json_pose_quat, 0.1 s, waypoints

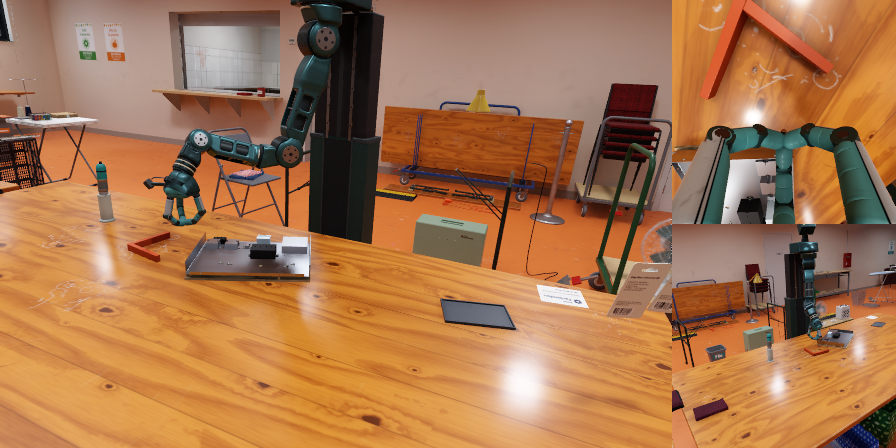R 445 -209 65, 0 0 -100, -100 1 0, 0, tips 0 -8 136, 7 4 137, -7 4 136. Base. Camera 1225 714 494, -83 -45 -34, -49 87 5
{"arm": {"position": [0.445, -0.209, 0.065], "rotation": [0.002, -0.703, 0.711, 0.001], "gripper": 0.000, "thumb": [0.000, -0.008, 0.136], "index": [0.007, 0.004, 0.137], "middle": [-0.007, 0.004, 0.136]}, "base": [0.000, 0.000, 0.000]}

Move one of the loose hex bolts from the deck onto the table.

{"arm": {"position": [0.420, -0.279, 0.063], "rotation": [0.001, -0.633, 0.774, 0.000], "gripper": 0.001, "thumb": [0.000, -0.005, 0.134], "index": [0.002, 0.002, 0.134], "middle": [-0.003, 0.002, 0.133]}, "base": [0.000, 0.000, -0.001]}
